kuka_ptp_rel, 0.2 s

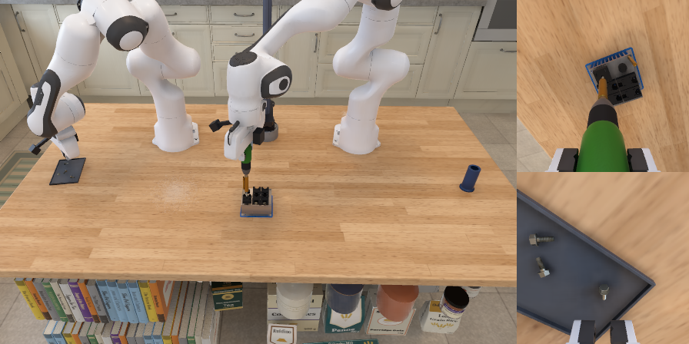R joints 3 36 -57 148 72 31 107, 213 -729 41, 1 0 -100, -70 -71 0, 11. L joints 12 13 36 121 -10 49 -57, 450 -56 228, 0 0 -100, -93 36 0, 35. Camera 1416 6 894, -79 -2 -61, -2 100 0

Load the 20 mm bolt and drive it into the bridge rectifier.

R: PTP_REL {A1 -0.69, A2 0.47, A3 1.00, A4 -0.20, A5 1.04, A6 -0.21, A7 -0.68}
L: PTP_REL {A1 0.02, A2 0.19, A3 -0.08, A4 -0.11, A5 -0.14, A6 -0.05, A7 0.02}
L: GRIP(0.0)
